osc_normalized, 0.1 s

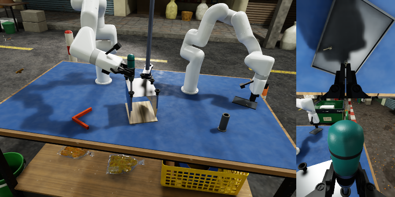R 521 -14 322, 0 95 -32, 100 0 0, 34. L 156 736 47, -1 0 -100, -100 -4 1, 2. Camera 1356 196 705, -84 -11 -53, -15 99 4

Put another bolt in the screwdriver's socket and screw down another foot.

[-0.002, 0.000, -0.003, 0.000, 0.000, 0.000, 0.45, 0.068, -0.079, 0.074, -0.067, 0.016, -0.011, 1.00]
